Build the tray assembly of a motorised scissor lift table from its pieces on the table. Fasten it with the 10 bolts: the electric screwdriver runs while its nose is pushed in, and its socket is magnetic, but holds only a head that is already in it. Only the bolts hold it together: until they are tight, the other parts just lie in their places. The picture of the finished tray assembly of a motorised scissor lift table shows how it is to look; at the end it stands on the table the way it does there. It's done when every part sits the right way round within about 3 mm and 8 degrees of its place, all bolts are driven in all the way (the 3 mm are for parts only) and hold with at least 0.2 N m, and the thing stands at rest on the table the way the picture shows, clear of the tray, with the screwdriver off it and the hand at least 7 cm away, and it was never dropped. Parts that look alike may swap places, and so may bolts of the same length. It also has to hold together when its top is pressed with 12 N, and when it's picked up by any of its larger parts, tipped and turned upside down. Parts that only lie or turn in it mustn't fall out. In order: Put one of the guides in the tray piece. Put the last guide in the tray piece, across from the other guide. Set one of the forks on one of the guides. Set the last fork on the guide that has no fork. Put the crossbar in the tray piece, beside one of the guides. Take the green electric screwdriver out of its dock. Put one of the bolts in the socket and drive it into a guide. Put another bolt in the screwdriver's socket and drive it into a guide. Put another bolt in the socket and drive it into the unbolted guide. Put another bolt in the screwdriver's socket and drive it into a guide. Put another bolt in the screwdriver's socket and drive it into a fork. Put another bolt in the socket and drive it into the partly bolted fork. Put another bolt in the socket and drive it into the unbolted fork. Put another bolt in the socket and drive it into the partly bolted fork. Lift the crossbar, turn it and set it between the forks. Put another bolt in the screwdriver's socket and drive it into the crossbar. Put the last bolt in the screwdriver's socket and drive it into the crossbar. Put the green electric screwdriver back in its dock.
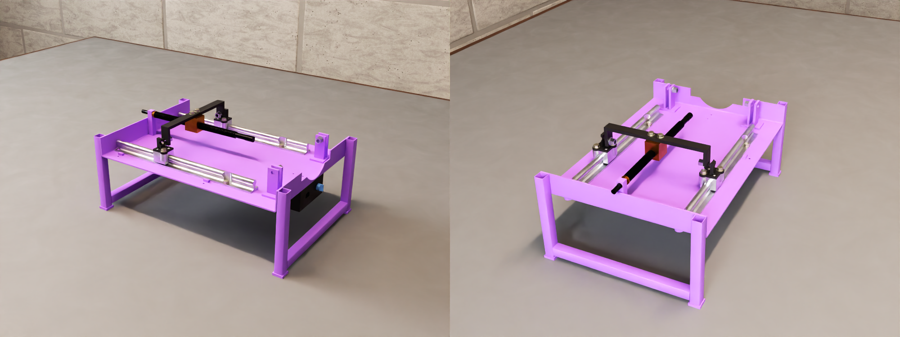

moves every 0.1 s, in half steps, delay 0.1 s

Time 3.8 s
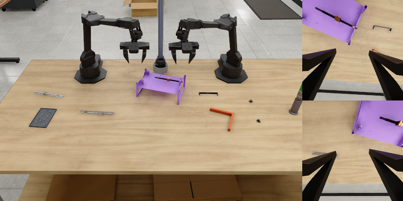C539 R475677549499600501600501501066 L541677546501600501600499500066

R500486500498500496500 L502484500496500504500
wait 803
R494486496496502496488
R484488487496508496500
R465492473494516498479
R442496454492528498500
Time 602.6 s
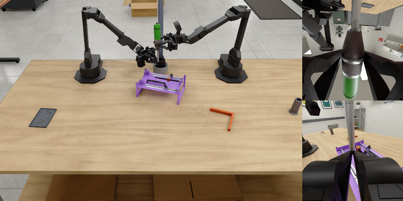C539 R506696580569520430428504431001 L504668578404502473527495404036

hold
R508456500 L498506496
R506466500498500490500 L500490496498500502500
R504474500498500494500 L500478496498500506500
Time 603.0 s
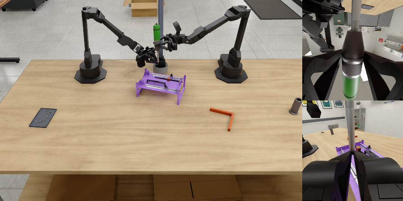C539 R506696580569519430428505431002 L504669578404504473527494404036

R504476500
L500478498
R506474502
hold
hold
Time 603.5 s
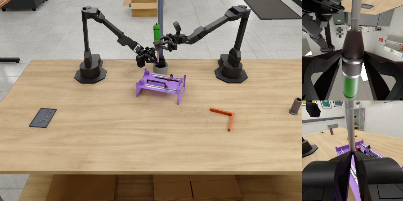C539 R506696579568520430428505431002 L504668578404503473527494404036

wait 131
R506474502 L500476498
R504478502 L502466500498500508500
R504482500498500494515 L502458502498500510500
R504482500498500496513 L504456502
R502484500498500496500
R502484498 L504456502496500512500
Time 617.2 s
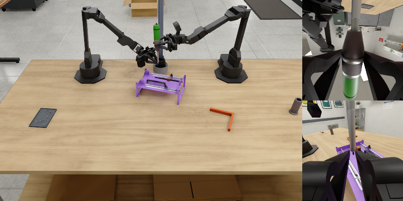C539 R506696580569519430428505431015 L504668578404503473527494404036

R500484500
R488480510500500494500 L502458502
R473474521502502494500 L502462502498500510500
R455464524506510490500 L502462502
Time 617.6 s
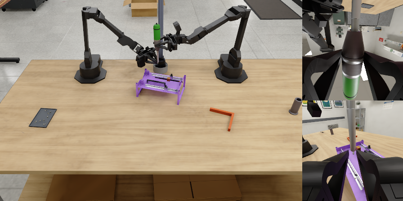C539 R506696580569520430428504431015 L504668578404503473527494404036

R446452512510522486500 L506462500
R449450472517544479500 L518462493496498510500
R458450431527562473500 L535464483496494512500
R463446405535576467500 L559470470496490514500
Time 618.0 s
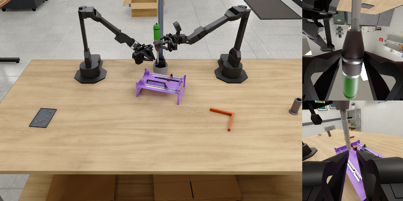C539 R498693581559521422420512442015 L504669578404503473527494404036

R458448395541584463500 L581472459497484516500
R455464403545584464500 L600482453497482516500
R453480418549584462500 L614492452497478516500
R456494433551582462500 L620498454496478514500
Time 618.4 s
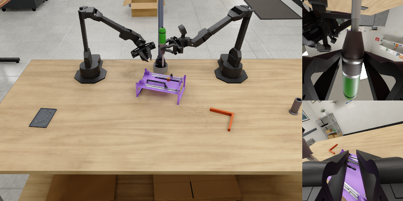C539 R491687565526533409408536487015 L516672572406502465535495406036

R460506445551582460500 L619500460496478514500
R467516459551582460500 L607500470496480514500
R473524469553582460500 L593502477496484512500
R479530479553582460500 L568512486496488510500
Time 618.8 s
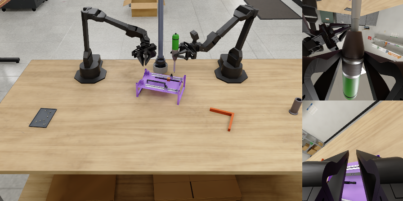C539 R484690556494556417422550539015 L534678565411500454546496411036

R486532486551582462500 L546522490496492506500
R496534494551582462500 L526522497496494506500
R504532500551582464500 L512522500
R512528504551580464500 L504512498
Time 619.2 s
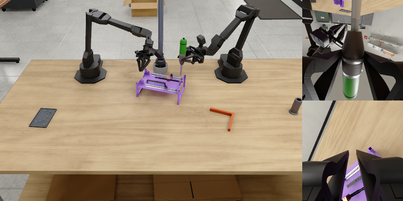C539 R481697554475579444460544581015 L541684564413499450550496414036

R520524505551580466500 L500498500
R528518505553580468500 L498484500496502506500
R538512505557578468500 L498476500496502508500
R546506500561576466500 L498474500
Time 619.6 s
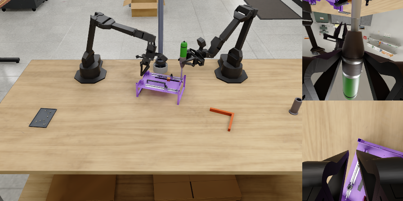C539 R484702555473595482508521598015 L541687564413499450550496414036

R552500496563572466500
R558496488565570464500
R563492478567564460500
R567488466569562456500
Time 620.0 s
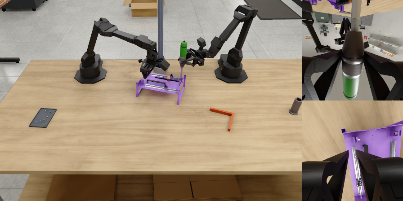C539 R491705555491597524547483586015 L541687564413499450550496413036

R564484454566558452500
R556478446558552454500
R546474444549544458500
R538472451537534465500
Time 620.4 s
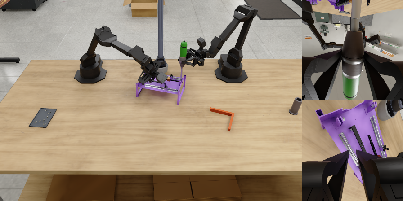C539 R500705548524580555563444554015 L541687564413499450550496413036

R529472463525524473500
R519476477513514482500
R514478490
R510476498
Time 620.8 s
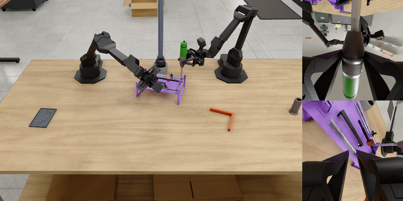C539 R503704542540568561562431537015 L541687564413499450550496413036

R508474500
R506476500
R504476500496500494500
R504478500
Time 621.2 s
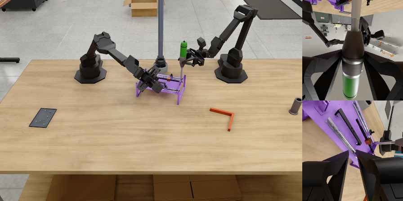C539 R504703542541567562561429536015 L541687564413499450550496413036

hold
hold
hold
hold
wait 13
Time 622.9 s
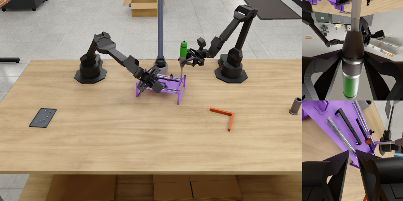C539 R504703542541567562561429536015 L541687564413499450550496413036

hold
hold
hold
hold
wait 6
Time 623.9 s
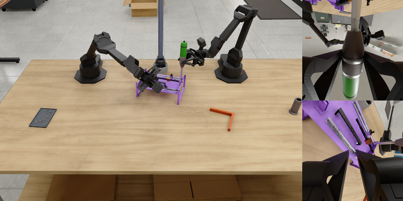C539 R504703542541567562561429536015 L541687564413499450550496413036

hold
hold
hold
hold
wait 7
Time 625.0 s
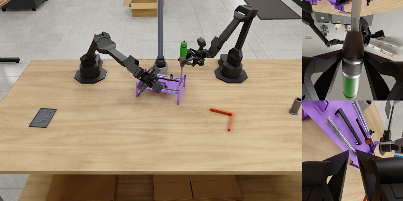C539 R504703542541567562561429536015 L541687564413499450550496413036

hold
hold
hold
hold
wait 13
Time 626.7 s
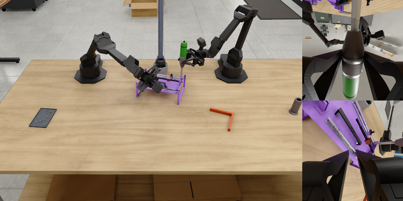C539 R504703542541567562561429536015 L541687564413499450550496413036

hold
hold
hold
hold
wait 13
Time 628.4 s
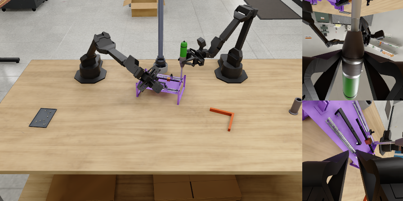C539 R504703542541567562561429536015 L541687564413499450550496413036

hold
hold
hold
hold
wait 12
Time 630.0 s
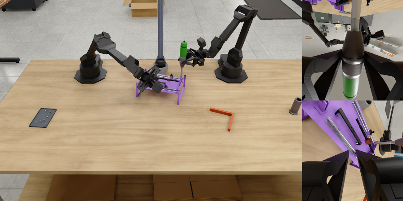C539 R504703542541567562561429536015 L541687564413499450550496413036

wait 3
L498480496496498506500
L498488494498498506500
L498490494500498506500
hold
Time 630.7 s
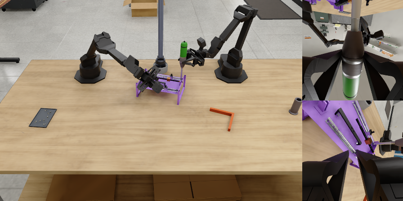C539 R504703542541567562561429536015 L541687563414499450550496414036

L498488496500498504500
L498490496
L496494496498498502500
L496498498498500502500
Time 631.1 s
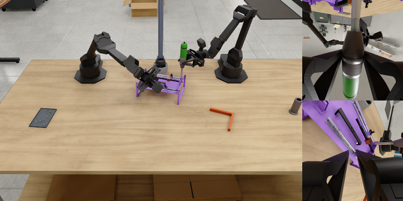C539 R504703542541567562561429536015 L542688563414500449551497414036

L494496498498500502500
L496496498498500500500
L496494500
L496492500500500502500
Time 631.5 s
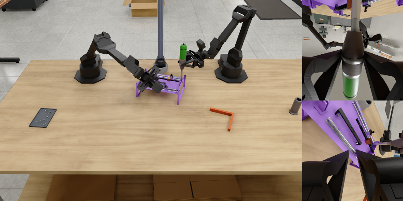C539 R504703542541567562561429536015 L541690563414502449551497414036

hold
hold
hold
hold
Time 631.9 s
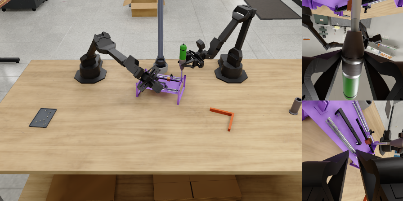C539 R504703542541567562561429536015 L541690563414502449551497414036

hold
hold
hold
hold
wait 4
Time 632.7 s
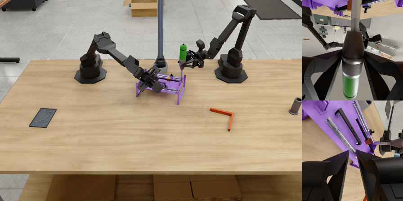C539 R504703542541567562561429536015 L541690563414502449551497414036

hold
hold
hold
hold
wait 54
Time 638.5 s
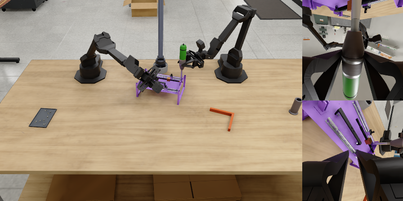C539 R504703542541567562561429536015 L541690563414502449551497414036

hold
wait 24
L498488500496502504500
L498482500496500506500
L498478498
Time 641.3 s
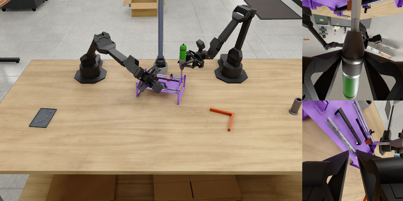C539 R504703542541567562561429536015 L541690563414502449551497414036

L500478498496500508500
hold
L498482498496500506500
L498490498498500504500
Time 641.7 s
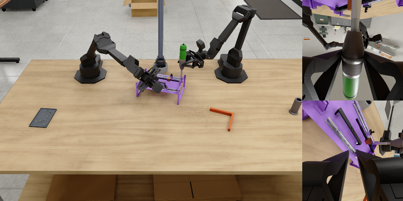C539 R504703542541567562561429536015 L541690563414501449551497414036

L498492498498500502500
hold
L498492498
L498494498500500502500
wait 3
L498494498498500500500
hold
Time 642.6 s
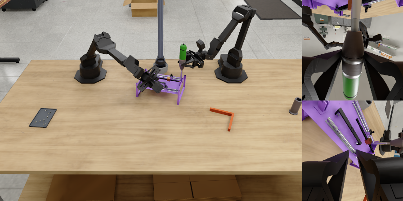C539 R504703542541567562561429536015 L541690563414501449551497414036

hold
hold
hold
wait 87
R500476498496500496503 L498494498
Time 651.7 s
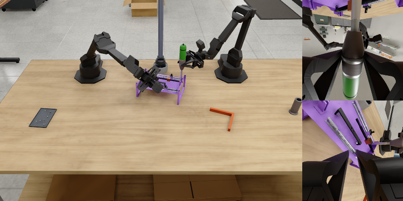C539 R504703542541567562561429536015 L541691563414502449551497414036

R492476486494504496500 L500500498
R479478469492508498494 L502506500500500500500
R462482445488514500500 L502510500500500498500
R443488424486520502496 L502512500
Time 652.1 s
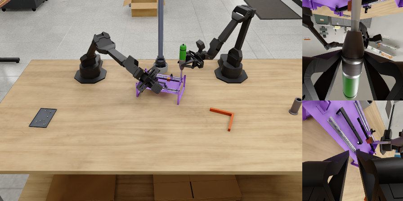C539 R502704539542568560563431535011 L541691563414502449551497414036

R427490408484524505500 L502512500
R412490399482528507500 L502512500
R402488395480528507500 L502512500500500496500
R396484397478530509500
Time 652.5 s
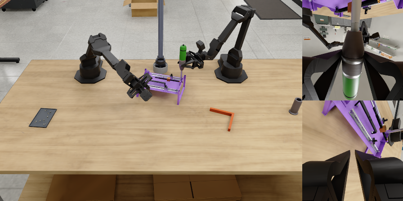C539 R491708526545573552570436530009 L541691563414501449551497414036

R393484402478528509500 L502512500
R389484410480528511500 L502514500
R385484414480528511500
R381484418480528513500 L502516500502500494500
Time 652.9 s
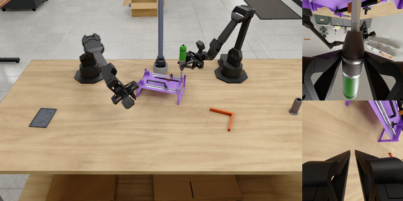C539 R472712510546580538580444521009 L541692563414502449551497414036

R377484422480528513500
R375484428480526513500 L502518500
R372482432482526513500
R370480438482526515500
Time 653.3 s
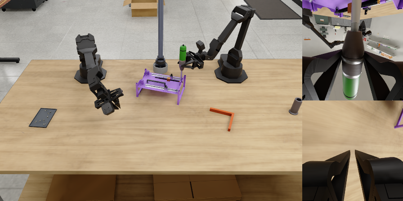C539 R452716498543586526587453512009 L541692563414502449551496414036

R368480442482526515500
R366482449482526515500
R362482455484526515500
R361480461485524517500 L504518500
